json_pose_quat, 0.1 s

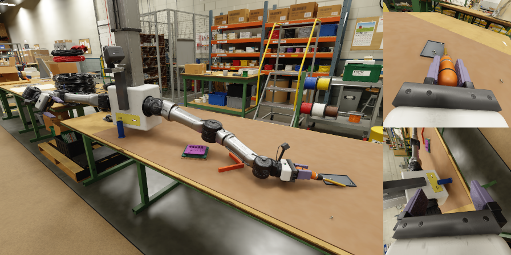R 366 -280 234, -20 84 -50, 44 -38 -82, 92. L 190 1049 59, -31 95 -6, 95 31 0, 31. Base. Camera 1053 982 537, -83 -44 -35, -46 89 -2
{"right": {"position": [0.366, -0.280, 0.234], "rotation": [0.501, -0.829, -0.248, -0.029], "gripper": 0.092}, "left": {"position": [0.190, 1.049, 0.059], "rotation": [0.554, -0.427, -0.591, -0.403], "gripper": 0.031}, "base": [0.000, 0.000, 0.000]}

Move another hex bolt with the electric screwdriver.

{"right": {"position": [0.365, -0.280, 0.234]}, "left": {"position": [0.187, 1.047, 0.059], "rotation": [0.558, -0.424, -0.596, -0.392], "gripper": 0.000}}
